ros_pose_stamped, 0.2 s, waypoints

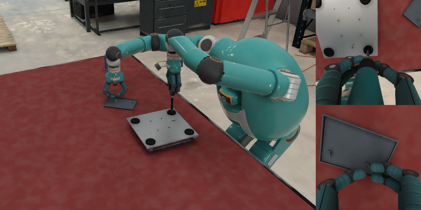R 522 -411 21, 0 0 -100, 95 -30 0, 7, tips 0 -13 129, 12 12 131, -12 12 131. L 364 -130 170, 0 0 -100, -17 -99 0, 22, tips 0 20 145, 12 -18 146, -12 -20 146. Base. Camera 1090 1040 913, -42 -75 -52, -88 48 2
right_pose: {position: {x: 0.5218, y: -0.4113, z: 0.0210}, orientation: {x: -0.808, y: -0.590, z: 0.001, w: 0.001}}
right_gripper: {position: 0.0075}
right_thumb: {thumb_x: 0.0000, thumb_y: -0.0129, thumb_z: 0.1292}
right_index: {index_x: 0.0115, index_y: 0.0119, index_z: 0.1306}
right_middle: {middle_x: -0.0115, middle_y: 0.0116, middle_z: 0.1308}
left_pose: {position: {x: 0.3644, y: -0.1302, z: 0.1700}, orientation: {x: -0.996, y: 0.085, z: 0.001, w: 0.000}}
left_gripper: {position: 0.0218}
left_thumb: {thumb_x: 0.0000, thumb_y: 0.0196, thumb_z: 0.1452}
left_index: {index_x: 0.0115, index_y: -0.0183, index_z: 0.1459}
left_middle: {middle_x: -0.0115, middle_y: -0.0204, middle_z: 0.1461}
base: {forward: 0.0000, left: 0.0000, turn_left: 0.000}

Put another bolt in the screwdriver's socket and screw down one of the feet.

right_pose: {position: {x: 0.5217, y: -0.4113, z: 0.0211}, orientation: {x: -0.808, y: -0.590, z: 0.001, w: 0.001}}
right_thumb: {thumb_x: 0.0000, thumb_y: -0.0124, thumb_z: 0.1294}
right_index: {index_x: 0.0115, index_y: 0.0120, index_z: 0.1305}
right_middle: {middle_x: -0.0115, middle_y: 0.0121, middle_z: 0.1307}
left_pose: {position: {x: 0.3643, y: -0.1302, z: 0.1689}, orientation: {x: -0.996, y: 0.085, z: 0.001, w: 0.000}}
left_gripper: {position: 0.0070}
left_thumb: {thumb_x: 0.0000, thumb_y: -0.0128, thumb_z: 0.1274}
left_index: {index_x: 0.0115, index_y: 0.0037, index_z: 0.1368}
left_middle: {middle_x: -0.0115, middle_y: 0.0086, middle_z: 0.1321}
base: {forward: 0.0001, left: -0.0001, turn_left: 0.000}
